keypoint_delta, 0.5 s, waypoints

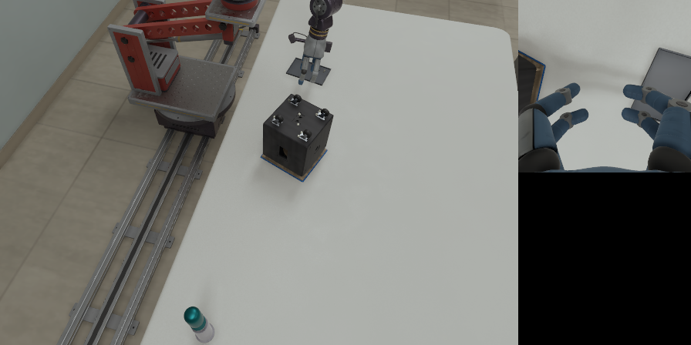R 166 916 993, -14 98 -17, 14 19 97, 59, tips 19 -42 144, 18 32 133, -18 32 132, -18 -32 132. Base. Camera 1001, 0 84 54, 100 0 0

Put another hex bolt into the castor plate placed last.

R528525563540506527473489448t500517487i500481497m500480498r500520498 B500500500
